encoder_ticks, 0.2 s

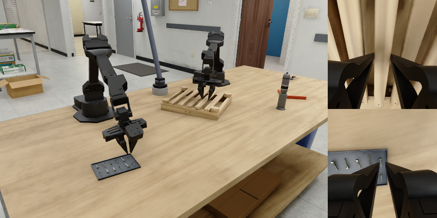R joints -14 29 86 7 66 -8, 519 -560 35, 2 11 -99, 16 98 11, 11. L joints 56 40 62 0 79 -11, 357 29 59, 0 0 -100, -92 -40 1, 28. Camera 1199 -960 512, -71 59 -37, 64 77 0
1890,2376,3023,2128,2804,1961,11,2685,2500,2748,2051,2945,1927,28

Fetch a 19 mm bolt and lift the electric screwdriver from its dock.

1889,2387,3021,2131,2796,1956,11,2685,2500,2748,2051,2945,1927,18
